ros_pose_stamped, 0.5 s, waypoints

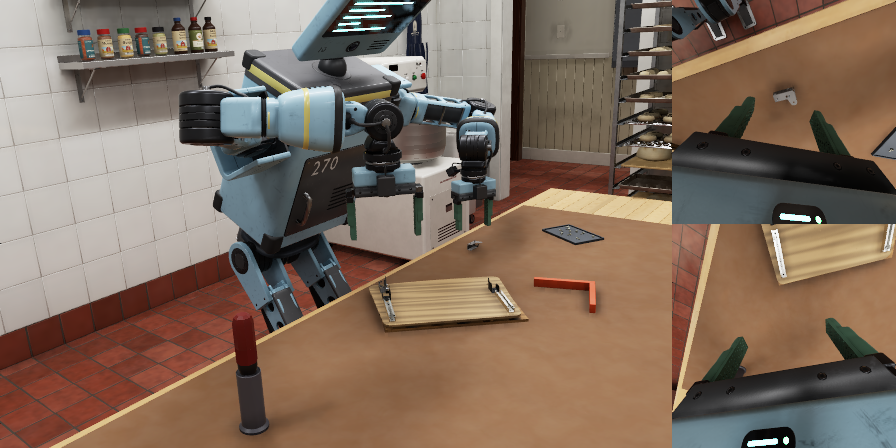R 483 -300 992, 0 1 -100, 72 70 0, 110. L 346 274 834, 0 0 -100, 50 86 0, 78. Base. Camera 1176 -1210 1352, -64 71 -29, 75 65 -6
right_pose: {position: {x: 0.4825, y: -0.3003, z: 0.9923}, orientation: {x: -0.390, y: -0.921, z: -0.002, w: 0.003}}
right_gripper: {position: 0.1100}
left_pose: {position: {x: 0.3458, y: 0.2741, z: 0.8337}, orientation: {x: 0.260, y: 0.965, z: -0.001, w: 0.000}}
left_gripper: {position: 0.0781}
base: {forward: 0.0000, left: 0.0000, turn_left: 0.000}

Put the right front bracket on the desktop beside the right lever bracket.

right_pose: {position: {x: 0.4825, y: -0.3002, z: 0.9923}, orientation: {x: -0.390, y: -0.921, z: -0.003, w: 0.003}}
left_pose: {position: {x: 0.3456, y: 0.2758, z: 0.8024}, orientation: {x: 0.014, y: 1.000, z: 0.000, w: 0.003}}
left_gripper: {position: 0.0529}
